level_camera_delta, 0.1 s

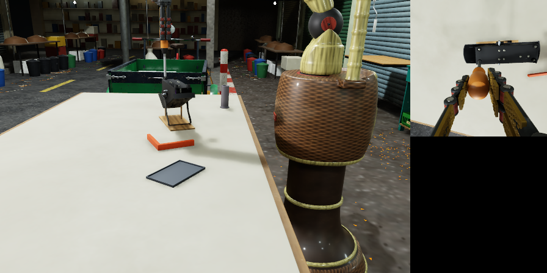R -171 41 1469, 0 100 2, 32 2 -95, 36. Base. Camera 400, 0 31 95, 100 -1 0

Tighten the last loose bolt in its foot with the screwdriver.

R499499499500500500484
